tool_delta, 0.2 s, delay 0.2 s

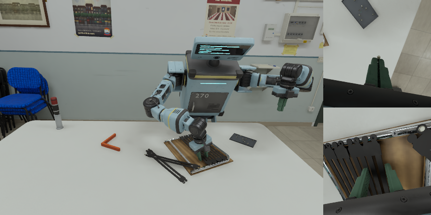R 238 626 829, 25 96 15, -86 29 -42, 33. L 654 379 932, 0 100 0, 100 0 2, 2. Base. Camera 654, 1 38 92, 100 -2 0

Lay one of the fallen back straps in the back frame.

R499505472500500500505 L500500500500500500498 B500500500
